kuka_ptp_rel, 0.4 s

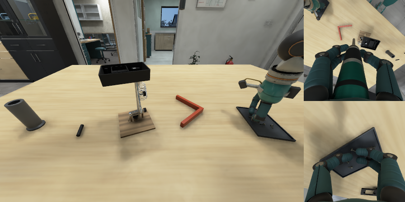R joints 68 71 -78 93 77 -68 81, 469 -378 12, 2 -12 -99, 77 -63 9, 6, tips 0 -12 130, 12 11 131, -12 11 131. L joints 130 27 -78 63 117 -102 7, 462 -56 424, 0 0 -100, -51 86 1, 23, tips 0 20 144, 12 -21 146, -12 -20 146. Torso joints 468. Base. Head 0 35. Camera 196 0 274, 82 0 -58, 0 -100 0

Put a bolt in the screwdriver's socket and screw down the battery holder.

R: PTP_REL {A1 -0.49, A2 -0.83, A3 -0.16, A4 -0.91, A5 -0.45, A6 0.52, A7 -0.04}
R: GRIP(6.2)
L: PTP_REL {A1 -0.05, A2 -0.04, A3 -0.02, A4 -0.14, A5 -0.02, A6 -0.01, A7 -0.12}
L: GRIP(8.3)
